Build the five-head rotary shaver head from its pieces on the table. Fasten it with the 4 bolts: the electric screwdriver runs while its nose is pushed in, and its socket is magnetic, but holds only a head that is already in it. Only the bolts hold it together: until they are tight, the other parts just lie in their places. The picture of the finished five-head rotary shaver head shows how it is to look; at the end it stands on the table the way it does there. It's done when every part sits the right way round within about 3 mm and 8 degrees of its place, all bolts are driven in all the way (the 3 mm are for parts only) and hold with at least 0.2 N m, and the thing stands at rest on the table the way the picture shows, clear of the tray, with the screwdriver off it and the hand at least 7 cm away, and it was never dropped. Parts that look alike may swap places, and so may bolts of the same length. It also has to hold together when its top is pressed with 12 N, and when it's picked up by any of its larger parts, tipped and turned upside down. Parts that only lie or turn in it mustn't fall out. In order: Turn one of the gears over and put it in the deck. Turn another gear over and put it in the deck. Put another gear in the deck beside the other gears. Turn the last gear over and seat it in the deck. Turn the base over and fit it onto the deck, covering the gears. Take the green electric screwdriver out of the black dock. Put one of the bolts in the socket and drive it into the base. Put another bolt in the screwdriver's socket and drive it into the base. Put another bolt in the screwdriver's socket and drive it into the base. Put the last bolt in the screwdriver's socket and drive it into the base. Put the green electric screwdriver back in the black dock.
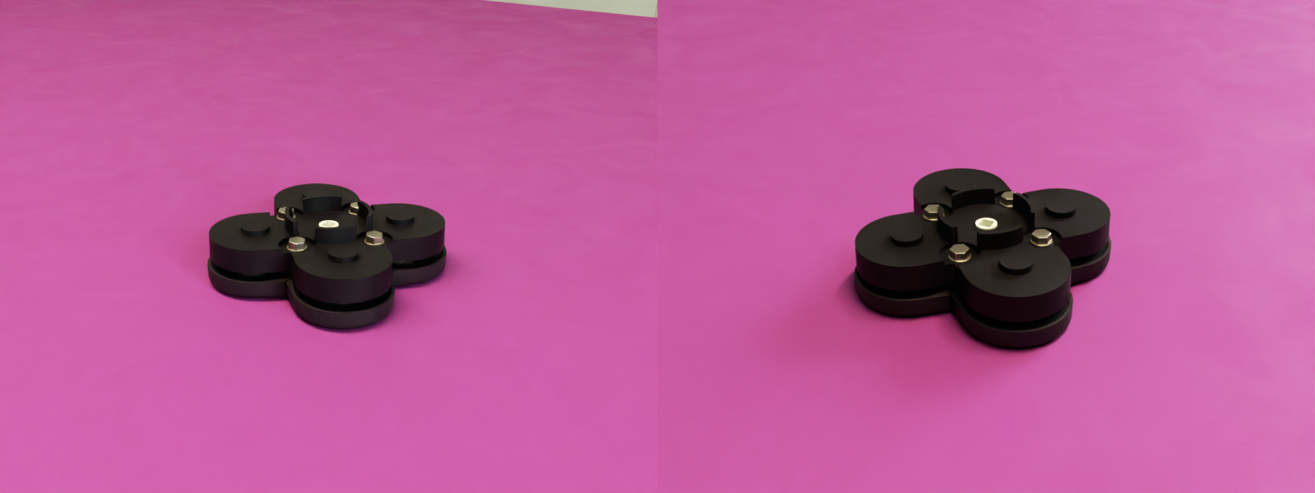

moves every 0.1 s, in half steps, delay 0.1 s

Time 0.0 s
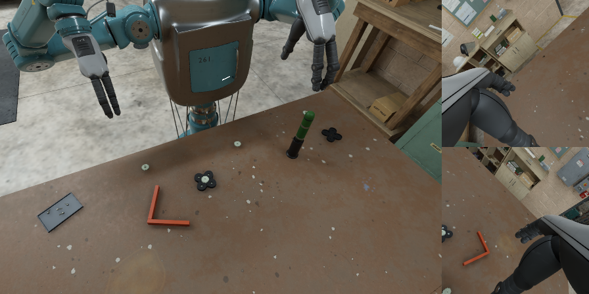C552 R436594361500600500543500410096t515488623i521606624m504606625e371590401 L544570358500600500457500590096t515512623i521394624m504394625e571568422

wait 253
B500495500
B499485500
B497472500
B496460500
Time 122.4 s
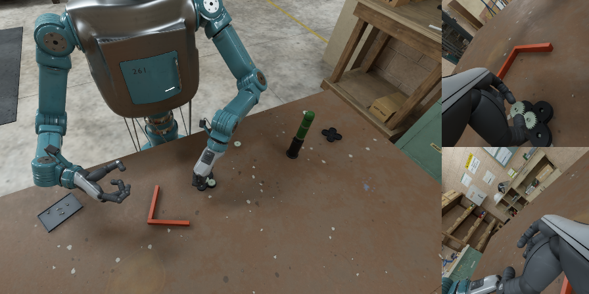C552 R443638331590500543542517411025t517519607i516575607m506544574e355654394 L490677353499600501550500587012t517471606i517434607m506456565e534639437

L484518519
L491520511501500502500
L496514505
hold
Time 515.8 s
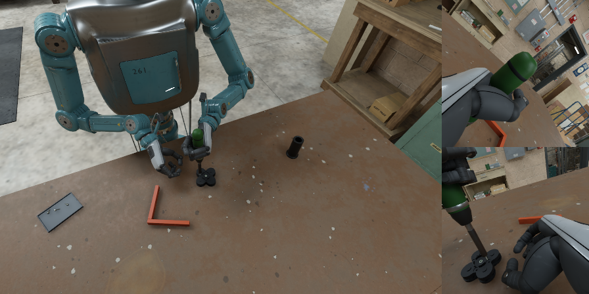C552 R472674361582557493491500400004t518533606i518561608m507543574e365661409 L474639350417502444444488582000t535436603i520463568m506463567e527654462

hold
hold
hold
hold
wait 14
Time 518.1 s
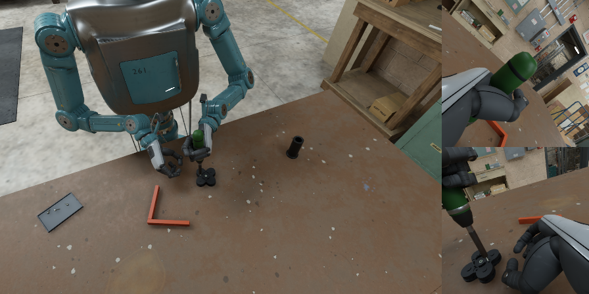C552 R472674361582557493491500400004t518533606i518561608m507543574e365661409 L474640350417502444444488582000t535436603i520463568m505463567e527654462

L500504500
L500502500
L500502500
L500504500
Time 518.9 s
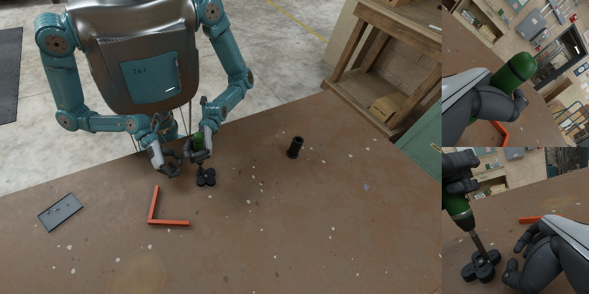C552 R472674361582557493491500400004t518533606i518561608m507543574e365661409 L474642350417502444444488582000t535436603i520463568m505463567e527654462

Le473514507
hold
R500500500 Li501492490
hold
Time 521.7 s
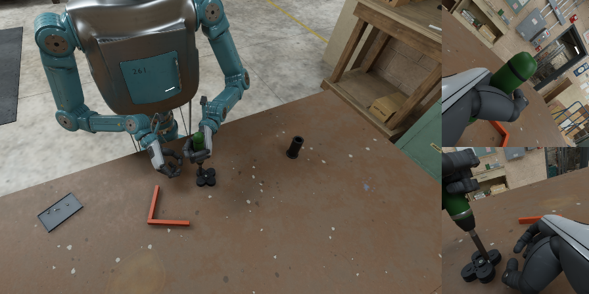C552 R472674361582557493491500400004t518533606i518561608m507543574e366661409 L474642350417502444444488582000t535436603i520463568m505462567e523656463

Li502491490
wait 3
L500500500
L500506500
L500512500i501492490
L500514500
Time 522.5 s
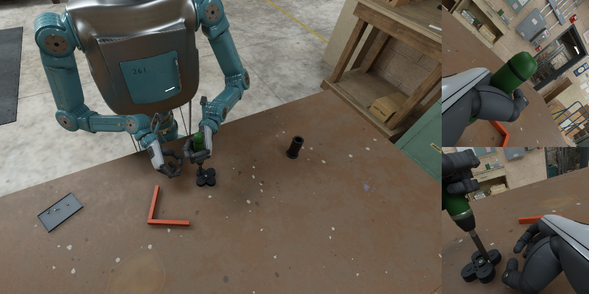C552 R472674361582557493491500400004t518533606i518561608m507543574e366661409 L475642350417502444444488582000t535436603i520463568m505462567e523656464

L500514500
L500518500
L500522500m501491490
L501524502
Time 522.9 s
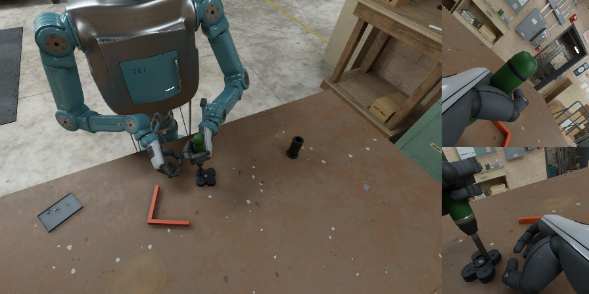C552 R472674361582557493491500400004t518533606i518561608m507543574e366661409 L474644350417502444444489582000t535436603i520463568m505462567e523656464

L501528502
L501534502
L502536499
L502538499m499490490
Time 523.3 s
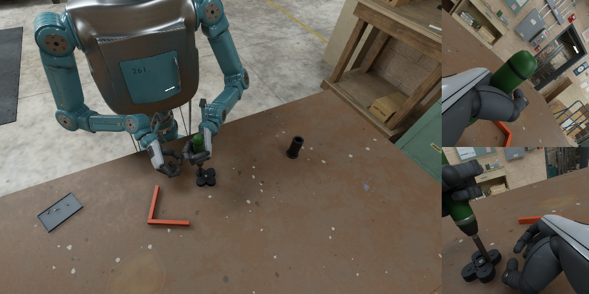C552 R472674361582557493491500400004t518533606i518561608m507543574e366661409 L474645350417504444444491582000t535436603i520463568m506463567e523656464

L503538500
L503540500
hold
hold
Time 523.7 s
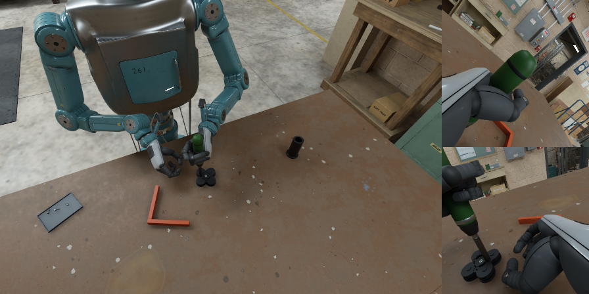C552 R471674361582557493491500400004t518533606i518561608m507543574e365661409 L474645350417505444444491582000t535436603i520463568m506463566e522656464

Lm499490491
L504540502
Li500492490
hold
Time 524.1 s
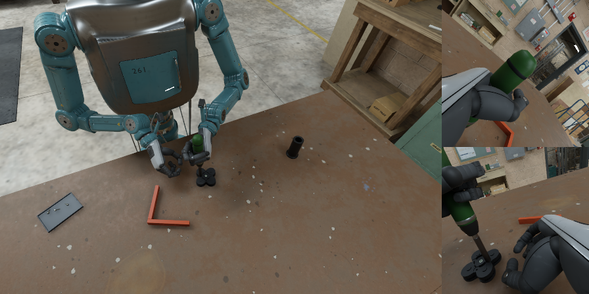C552 R471674361582557493491500400004t518533606i518561608m507543574e366661409 L474645350418505444443491582000t535436603i520463568m506463567e522656464

hold
hold
hold
hold
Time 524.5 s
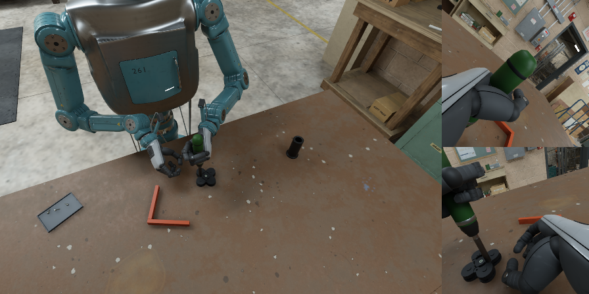C552 R471674361582557493491500400004t518533606i518561608m507543574e366661409 L474645350418505444443491582000t535436603i520463568m505463567e522656464

L504540499
hold
hold
hold
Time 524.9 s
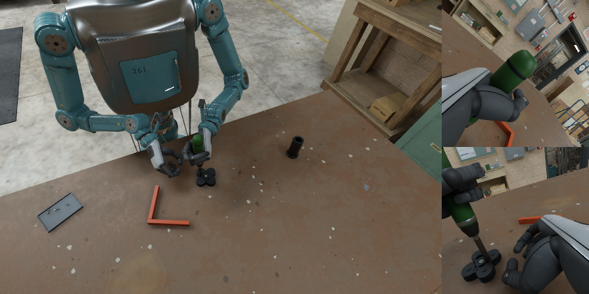C552 R471674361582557493491500400004t518533606i518561608m507543574e366661409 L474645350418505444443491582000t535436603i520463568m505463567e522656464

hold
hold
L504540499500500507500
hold
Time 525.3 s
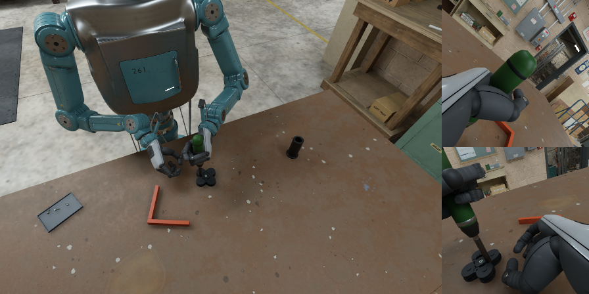C552 R471674361582557493491500400004t518533606i518561608m507543574e366661409 L474646350418505444443491582000t535436603i520463568m505463567e522656464

hold
L506540501
hold
hold
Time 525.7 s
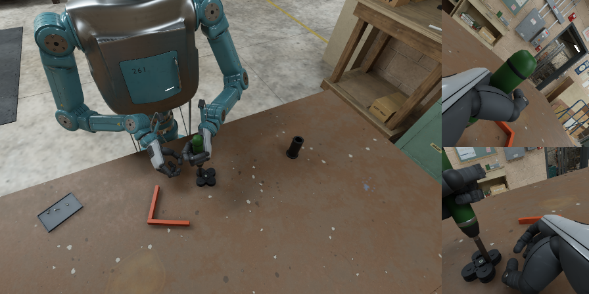C552 R471674361582557493491500400004t518533606i518561608m507543574e366661409 L474646350418505443443491582000t535436603i520463568m505463567e522656464

L504540499
hold
hold
L503540500
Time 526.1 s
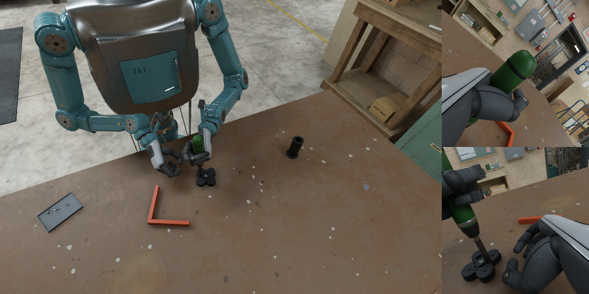C552 R471674361582557493491500400004t518533606i518561608m507543574e366661409 L474646350418505443443491582000t535436603i520462568m505462567e522656464

L503542500
hold
hold
hold
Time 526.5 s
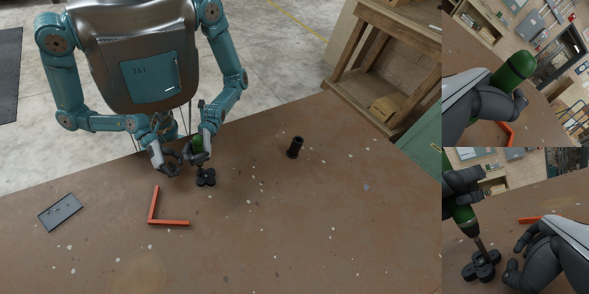C552 R471674361582557493491500400004t518533606i518561608m507543574e366661409 L474646350418505443443491582000t535436603i520463568m505463567e522656464

hold
Lm500491490e418532526
hold
hold
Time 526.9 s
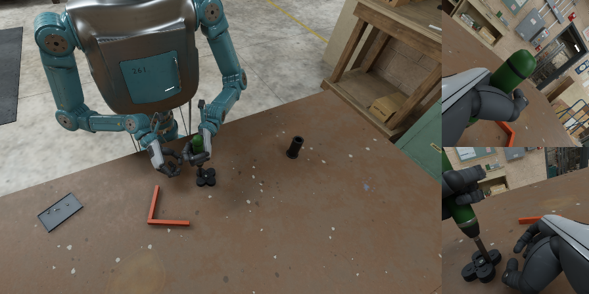C552 R472674361582557493491500400004t518533606i518561608m507543574e366661409 L474646350418506443443491582000t535436603i520463568m506463567e517658465

Lm499490490
hold
L501538502i500492490
hold
